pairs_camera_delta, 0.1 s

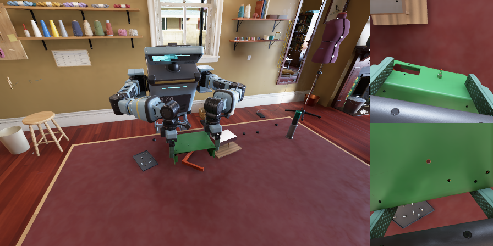R -75 124 833, -5 86 50, 23 50 -84, 110. L 144 97 878, 5 85 53, 23 50 -83, 110. Base. Camera 688, 0 -86 -51

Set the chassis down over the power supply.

R: position x=+11 y=-5 z=+3 rotation rx=+0.0 ry=+0.6 rz=-0.8 | L: position x=-13 y=-2 z=-2 rotation rx=-0.4 ry=-0.4 rz=+0.7 | base forward=+0 left=+19 turn_left=+0.0
